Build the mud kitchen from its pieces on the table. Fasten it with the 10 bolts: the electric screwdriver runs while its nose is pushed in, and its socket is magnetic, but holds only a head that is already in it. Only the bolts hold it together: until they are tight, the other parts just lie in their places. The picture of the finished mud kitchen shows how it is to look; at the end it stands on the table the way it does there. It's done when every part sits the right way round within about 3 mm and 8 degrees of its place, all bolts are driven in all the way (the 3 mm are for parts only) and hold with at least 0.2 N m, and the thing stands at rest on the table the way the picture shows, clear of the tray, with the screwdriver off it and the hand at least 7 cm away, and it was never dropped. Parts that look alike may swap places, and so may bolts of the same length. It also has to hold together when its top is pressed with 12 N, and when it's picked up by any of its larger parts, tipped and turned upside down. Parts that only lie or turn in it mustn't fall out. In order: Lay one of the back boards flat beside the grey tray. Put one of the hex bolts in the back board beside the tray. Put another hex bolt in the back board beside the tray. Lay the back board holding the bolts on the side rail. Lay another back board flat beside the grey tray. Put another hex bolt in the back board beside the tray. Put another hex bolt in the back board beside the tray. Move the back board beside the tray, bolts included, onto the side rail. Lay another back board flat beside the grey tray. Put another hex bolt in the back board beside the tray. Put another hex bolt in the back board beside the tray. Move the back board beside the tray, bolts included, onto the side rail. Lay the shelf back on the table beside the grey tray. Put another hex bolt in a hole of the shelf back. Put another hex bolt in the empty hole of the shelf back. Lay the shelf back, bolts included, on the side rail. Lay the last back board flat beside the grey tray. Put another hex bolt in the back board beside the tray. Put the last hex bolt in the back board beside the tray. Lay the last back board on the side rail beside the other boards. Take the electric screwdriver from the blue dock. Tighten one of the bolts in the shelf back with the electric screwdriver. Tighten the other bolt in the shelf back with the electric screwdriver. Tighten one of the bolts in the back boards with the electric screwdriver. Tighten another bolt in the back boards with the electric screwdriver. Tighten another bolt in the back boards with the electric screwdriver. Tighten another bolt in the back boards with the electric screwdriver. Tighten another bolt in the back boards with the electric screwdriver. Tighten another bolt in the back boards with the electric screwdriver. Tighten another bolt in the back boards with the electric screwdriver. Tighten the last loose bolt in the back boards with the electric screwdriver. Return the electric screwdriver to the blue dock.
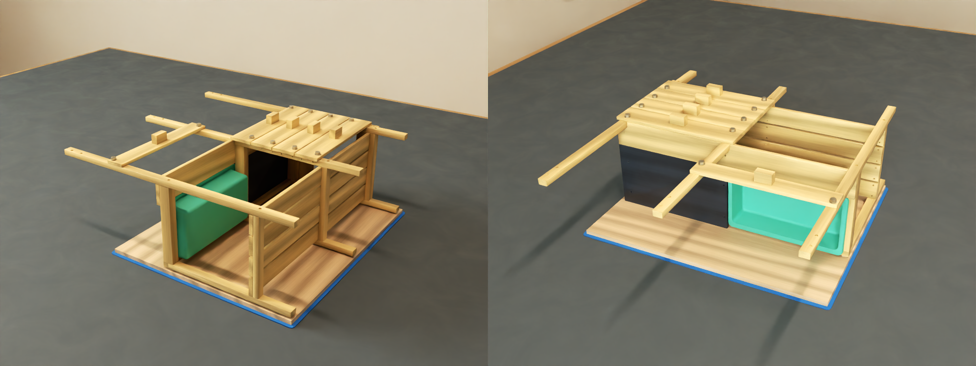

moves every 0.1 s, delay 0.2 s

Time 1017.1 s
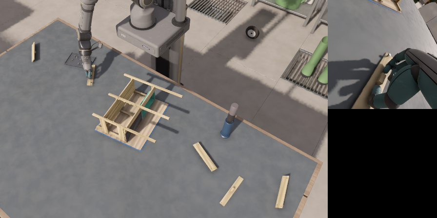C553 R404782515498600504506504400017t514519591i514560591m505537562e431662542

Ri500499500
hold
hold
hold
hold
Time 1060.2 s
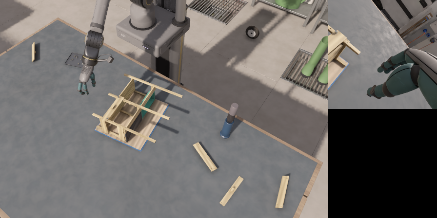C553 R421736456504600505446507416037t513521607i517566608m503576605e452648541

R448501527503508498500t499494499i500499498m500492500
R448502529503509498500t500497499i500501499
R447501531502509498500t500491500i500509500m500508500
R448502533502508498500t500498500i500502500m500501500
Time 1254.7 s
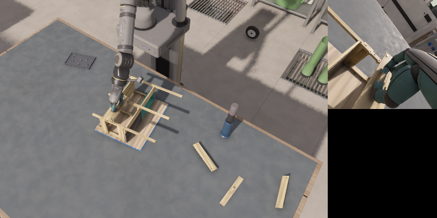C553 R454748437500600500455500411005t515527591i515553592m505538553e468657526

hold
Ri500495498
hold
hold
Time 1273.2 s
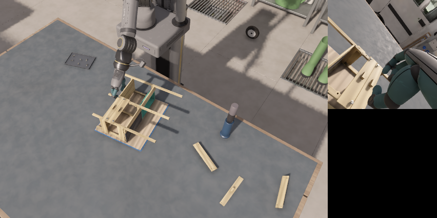C553 R456735446498600496456496410016t514519590i514559592m505537562e472647537

B502535500
B503542500
B503549500
B503555500
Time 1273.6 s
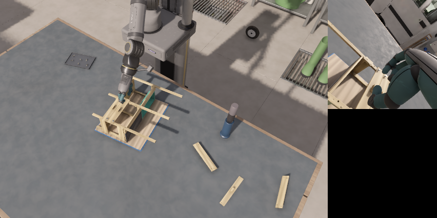C553 R465735438498600496456495410016t514519590i514559592m505537562e480647530

B503561500
B503565501
B504568501
B504571500
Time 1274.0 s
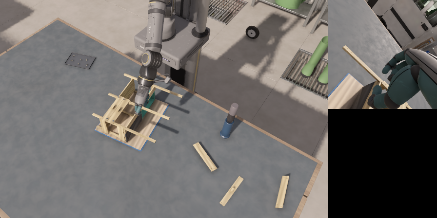C553 R484735423498600496456496410016t514519590i514559592m505537562e498647516

B504573500
B504573500
B504571500
B504569500
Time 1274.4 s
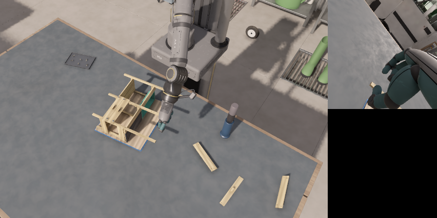C553 R505735406498600496456496410016t514519590i514559592m505537562e521647497

B504567500
B504563500
B503558500
B503552501
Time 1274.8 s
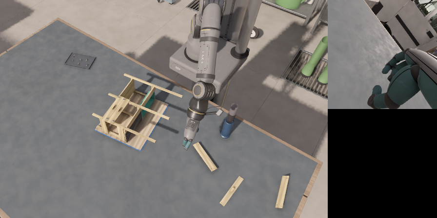C553 R528735387498600496456496410016t514519590i514559592m505537562e545647479

B503546501
B502538500
B502530500
B501522500
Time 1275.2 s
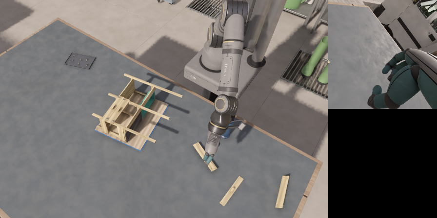C553 R548735372498600496456496410016t514519590i514559592m505537562e562647464

B501514500
hold
hold
hold
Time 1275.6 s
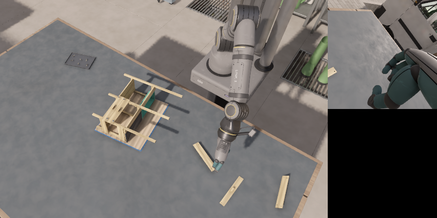C553 R554735367498600496456496410016t514519590i514559592m505537562e570646458

hold
hold
hold
hold
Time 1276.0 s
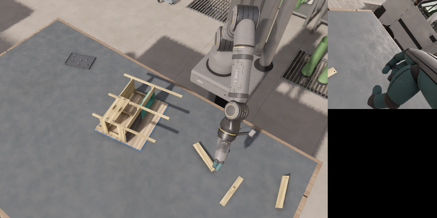C553 R554735367498600496456496410016t514519590i514559592m505537562e570647458

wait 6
Rt501498504i499504505m500500504
Rt501489512i500514512m499503520
Rt500479514i501524512m498523537
Rt500475508i504523506m499543537
Rt499481502i502512501m499549522
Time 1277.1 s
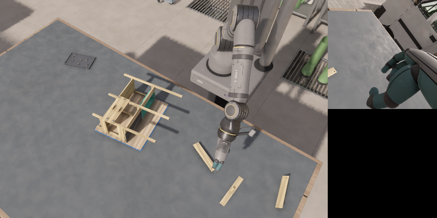C553 R554735367498600496456496410022t514516595i513565598m505536569e570647458

Rt499489499i503506499m500529506
Rm500516500
hold
hold
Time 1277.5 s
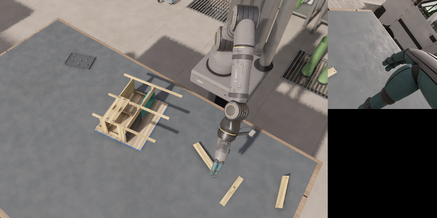C553 R554735367498600496456496410081t513490603i517588604m503584605e570647458

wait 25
Rt500502500i500496501m500499499
R497505501501502499500t500505501i500494501m500495499
R493512502503504498500t500506501i500493501m500494500
R489523505505508496500t499508501i500493501m500494501
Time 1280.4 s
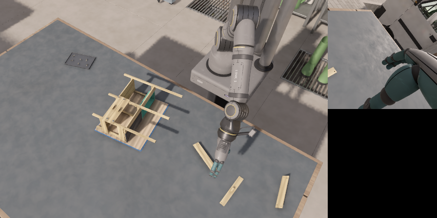C553 R554735367498600496456496410081t513491603i518587604m503588605e570647458

R485532508507511494500t499507500i500494500m500494500
R483534513508513494500t500506500i500494500m500495500
R483532519508514493500t500505500i500495500m500494500
R484526526507514493500t500506500i500495500m500495500
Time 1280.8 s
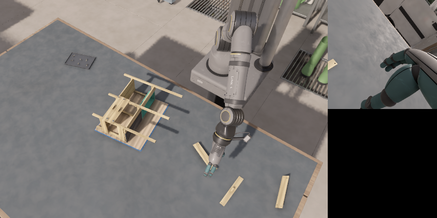C553 R550744369503600503447504415067t513499604i518578605m504581605e569650454

R486522532507514493500t500506500i500495500m500494500
R487517536507514493500t500505500i500495500m500495500
R489513539507514493500t500505500i500495500m500495500
R492506542506514494500t500505500i500495500m500495500
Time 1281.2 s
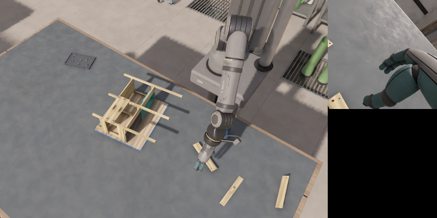C553 R545754378513599511434517427055t513506604i518572605m504574605e565652451

R494499545505513495500t500505500i500495500m500495500
R496495548505513495500t500505500m500495500
R496495550505512495500t500502500m500499500
R497496544504511495500t501509499i500493499m500497499
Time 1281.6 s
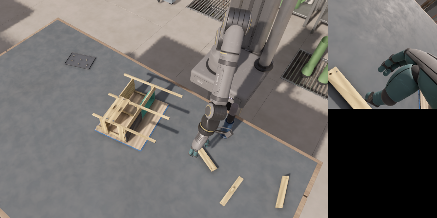C553 R543756392521597515425526440045t513511604i518567605m504569605e564649456

R497496534503508496500t501518497i500488498m500494499
R498498520502505498500t501519496i500488498m500493499
Rt499494501i500505501m500500501
hold
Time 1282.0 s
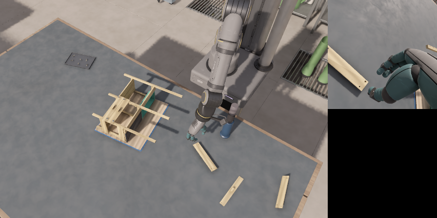C553 R541754409530594516419534453024t513524603i518557604m504563604e563643464

hold
Ri500504500
hold
hold
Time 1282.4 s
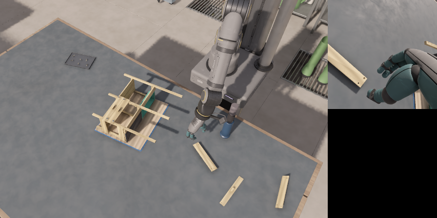C553 R541754410530594516418534454037t512515605i518564605m504564605e563642465

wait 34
R501504498
R502511495
R505521489500499499500
R507530483501499498500
R508535481501499498500
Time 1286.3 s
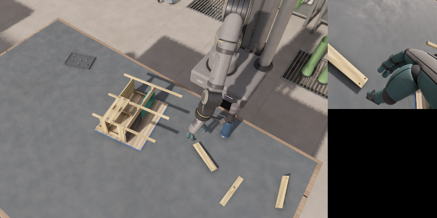C553 R542755410530594516418534454038t512514605i518565605m504564606e563643464

R507536483501499498500
R506531488
R504524493
R502517497
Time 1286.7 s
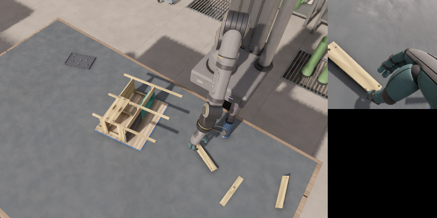C553 R545768403532593518419537453038t512514605i518565605m504564606e563651453

R500513499
R500509500
R500506500
R499503501
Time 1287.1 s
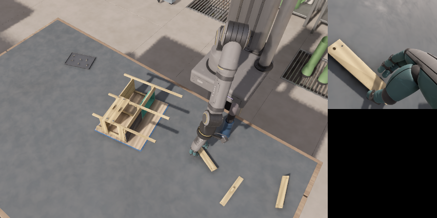C553 R546775401532593519420537453038t512514605i518565605m504564606e563657447

R499501501500500499500
hold
hold
hold
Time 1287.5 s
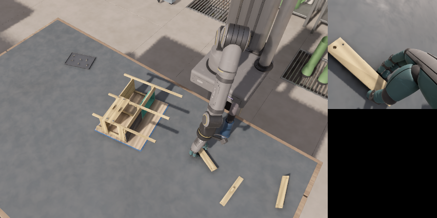C553 R546777401532593518420537453038t512514605i518565605m504564606e563658446

Rt500502500m500499500
Rt501503500i500499500
Rt501508499i500496500m500497499
Rt501514497i500492499m500495499
Rt502522494i500486497m500492498
Rt502523492i499485496m500491498
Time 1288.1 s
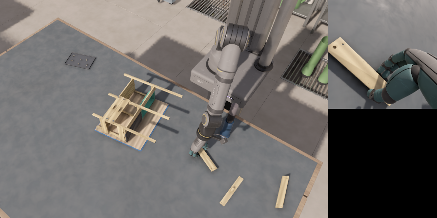C553 R546777401533593518420538453033t513517604i518564605m504563605e563658447

Rt499492502i500503501m500501501
Rt498487504i500507502m500503501
Rt498484506i501507503m500502502
Rt500496502i500501501
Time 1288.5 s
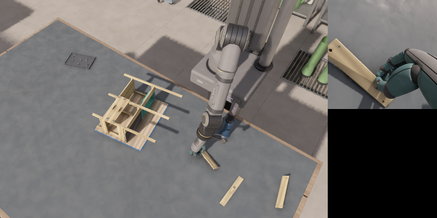C553 R546777401533593518420538453003t514537599i517551603m504555604e563658447

Rt501507499i500495500m500497500
Rt502517495i500489497m500494498
Rt502520493i500487496m500493497
Rm500494498
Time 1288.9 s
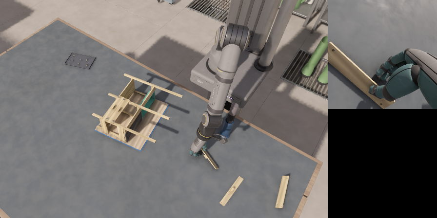C553 R546777401533593518420538453022t513523605i518557605m504558606e563658447

Rt501509497i499494498m500496499
Rt500500501i499497499m500499500
Rt499495503i500499501m500500501
Rt499493503i500502502m500502502
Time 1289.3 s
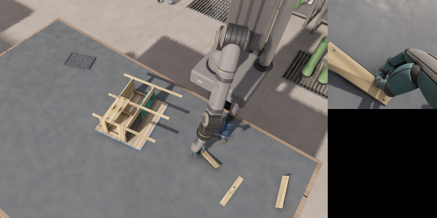C553 R546777401533593518420538453000t514541599i518547603m504550603e563658447

Rt500495502i500501501m500501501
Rt500499500m500499500
Rt500501500i500499500
hold
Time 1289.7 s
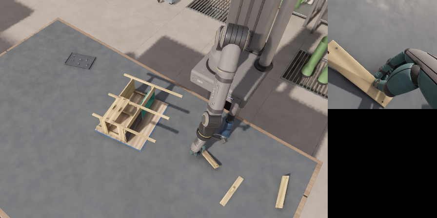C553 R546777401533593518420538453002t513535602i517548604m504551604e563658447

hold
hold
hold
hold
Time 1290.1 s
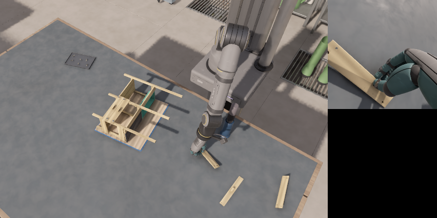C553 R546777401533593518420538453001t513536602i517548605m504550604e563658447

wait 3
R500498500
R500492500
R500486501
R499482501t500501500i500499499m500499500
R498483502500502500500t500502499i500498499
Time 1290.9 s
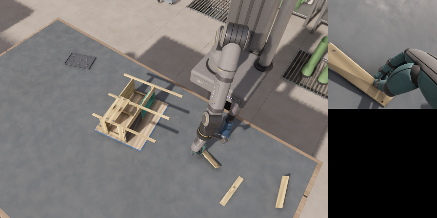C553 R546775401533593518420538453000t513536602i517548604m504550604e563657447

R499502500500500500500t500503499i500498499m500499500
R500508500t501504499i500497500m500499500
Ri500497499
Rm500499500
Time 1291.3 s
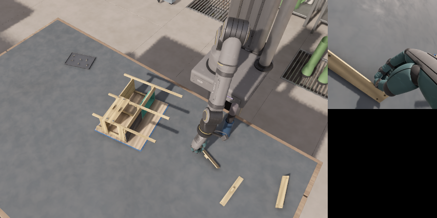C553 R546773402533593518420538453000t513537602i517547604m504549604e563654450

Rt500504499i500497499m500498500
Ri500497499
R498496502500505500500
R496491505500511500500t501504499i500496499
R493490507500517500500
R492494508500519500500m500499500
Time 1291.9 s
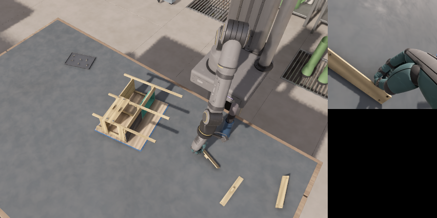C553 R546773402533593518419538454000t513539602i518547604m504547604e563655449

R492498507500520500500t501504498i499495498
R493499507500519500500t501505498
R494499507500519500500m500499499
R493499507500519500500
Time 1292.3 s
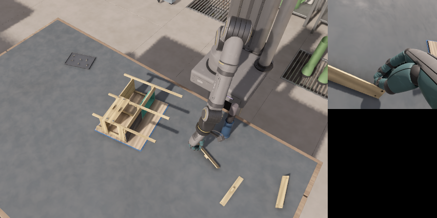C553 R544771404536593511412538471000t513539603i518546604m504546604e565653450

R493499507500519500500
R493499507500519500500m500499500
R493499507500520500500
R493499507500520500500
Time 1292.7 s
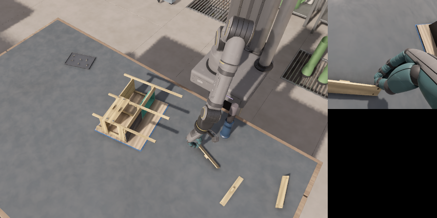C553 R542770406538593502408538493000t513539602i517546604m504546604e566653450

R492500507500519500500
R492500507501519500500
R493503505500514500500
R496507503500508500500
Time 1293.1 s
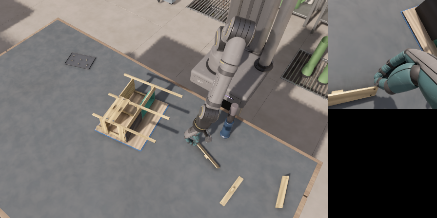C553 R539770408537593491409538519000t513539602i517546604m504545604e567654450

R499511501
R500512500
R500512500
R500512501
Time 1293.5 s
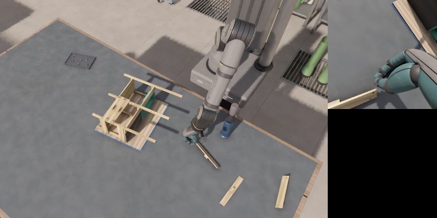C553 R538772409535593487413538531000t513539602i517546604m504545604e567655448

R501510500502500505500
R503506499505500511500
R504501497507500517500
R505499497507500519500
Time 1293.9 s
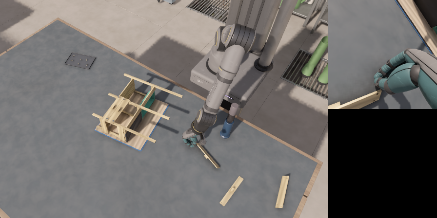C553 R538776409535593487413537531000t513539602i517546604m504545604e568658445

R505499498507500520500
R505499498507500520500
R505499498507500520500e534522496
R504500499507500519500
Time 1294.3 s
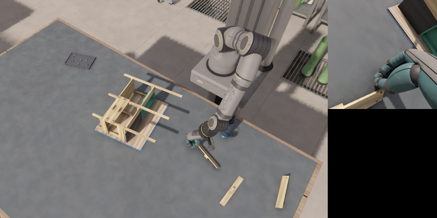C553 R539778408512599495407513533000t513539602i517546604m504545604e583664442

R504500499507500519500
R505500499508499519500
R506500498508499520500
R505501498507500520500
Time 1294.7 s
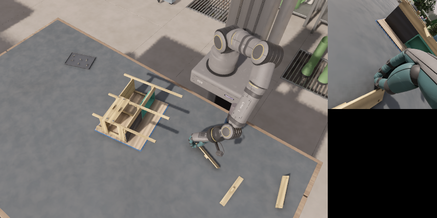C553 R540778408488599504407487533000t513539602i517546604m504545604e595673441

R504502498507500519500
R503503498507500519500
R504504499508500519500
R505505499508500519500
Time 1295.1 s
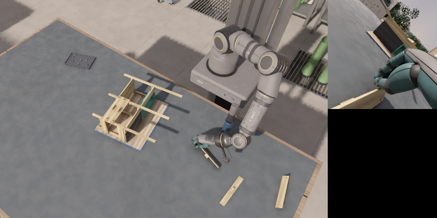C553 R542778408463592512413461531000t513539602i517546604m504545604e603684441

R505505499508500519500
R504506498507500518500
R504506499505500514500i500492498
R503506500503500507500
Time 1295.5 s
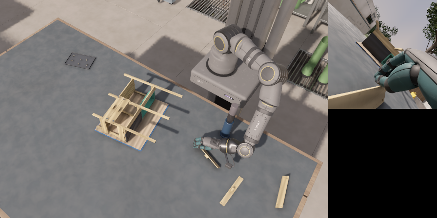C553 R542778407442579520426438526000t514544601i517549605m504546604e607698441

R502505501i499490497
hold
Rm500498500
hold
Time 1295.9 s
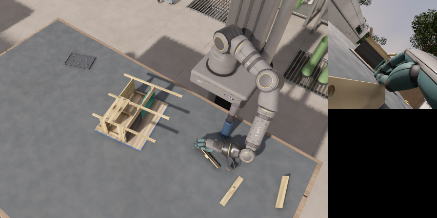C553 R542778407432570523435428524000t514546600i518551606m504546604e607705441

Rt500496501i500491497
Rt499490503i500494498m500501500
Rt499484504i500498499m500503500
Rt499483504i499499499m500504500
Rt498480505
Rt497478506i499497499m500500501
R504505500t497472507i500499500m500502501
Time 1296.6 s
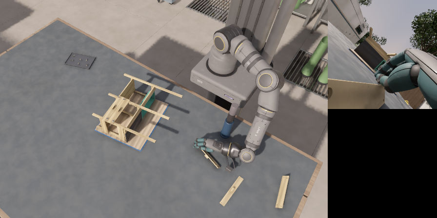C553 R542778407432570524435428524000t515546599i518552606m504548605e607705441

R508506499t497470507i500497500m500500501
R511506498t497465506i500499500m500502500
R512507497t496464505i500498499m500500499
R511504497t497471502i500502499m500503499
R510504497t498477502i500501500m500501500
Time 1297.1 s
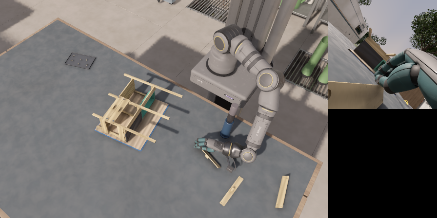C553 R544778407433570523434429524001t514537603i518551606m503550606e607705441

R508501497499500496500t499473501i500504500m500504500
R504496498497500490500t499473502i500502500m500502500
R503491499495500485500t499468501i500504500m500505500
R501488501494500483500t499470501m500503500
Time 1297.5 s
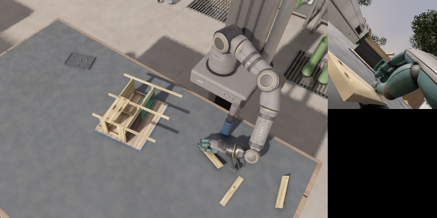C553 R547778406433570523434429524009t513531602i518552605m503552605e608705441

R499487501494500483500t500482499i500505500m500504500
R498486501494500483500t500501500i500505500m500505500
R497486501493500483500t501508500i500500499m500502499
R497485501493500483500t501519500i499492498m500497499
